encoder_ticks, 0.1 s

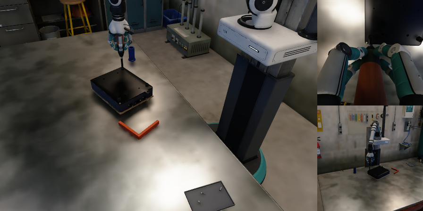R joints 37 50 82 0 47 -2, 558 -376 200, 0 -2 -100, 83 -56 1, 30, tips 0 -22 146, 22 -6 146, 14 19 146, -13 20 147, -22 -6 146. Torso joints 791. Base. Camera 874 729 773, -34 -68 -65, -90 43 2
2467,2615,2986,2043,2583,2026,30,0,-22,146,22,-6,146,14,19,146,-13,20,147,-22,-6,146,791,0,0,2048

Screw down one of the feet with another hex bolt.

2467,2616,2985,2042,2583,2026,16,-3,-4,136,-5,5,128,-9,-5,124,11,-7,123,9,6,124,791,0,0,2048
